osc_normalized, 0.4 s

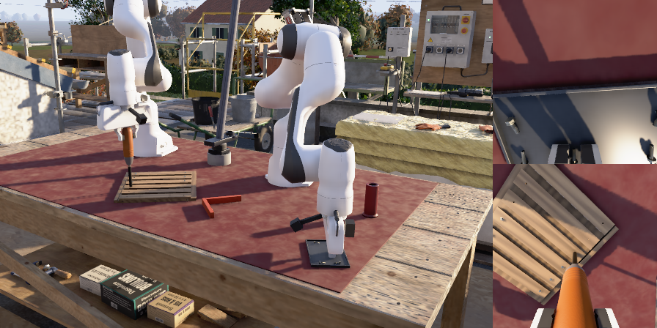R 469 -43 960, 0 5 -100, 99 -17 -1, 34. L 536 750 776, 1 0 -100, -88 -47 -1, 10. Camera 1625 1195 1341, -80 -52 -28, -55 84 1

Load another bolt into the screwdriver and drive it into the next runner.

[0.002, -0.003, 0.071, 0.001, -0.008, 0.094, 0.38, 0.000, 0.000, -0.006, 0.000, 0.000, 0.000, 1.00]
